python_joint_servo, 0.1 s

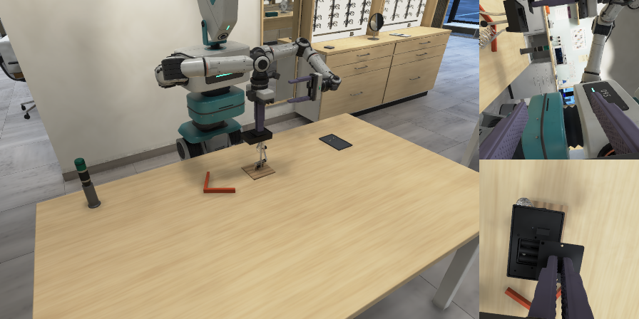R joints 110 17 -97 90 -71 89 -14, 450 -34 242, 1 -1 -100, 100 -7 1, 7. L joints 30 94 -56 101 -2 91 -26, 286 280 277, -16 -99 0, 0 0 100, 85. Torso joints 335. Base. Camera 1342 -708 784, -71 46 -53, 56 83 -3
right.servo_j([1.915, 0.294, -1.693, 1.566, -1.245, 1.560, -0.248])
right.gripper.move(0.007)
left.servo_j([0.521, 1.647, -0.971, 1.755, -0.027, 1.588, -0.454])
left.gripper.move(0.085)
torso.move(0.335)
base.move(0.000, 0.000, 0.000)

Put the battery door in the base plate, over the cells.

right.servo_j([1.927, 0.316, -1.683, 1.674, -1.234, 1.551, -0.164])
right.gripper.move(0.000)
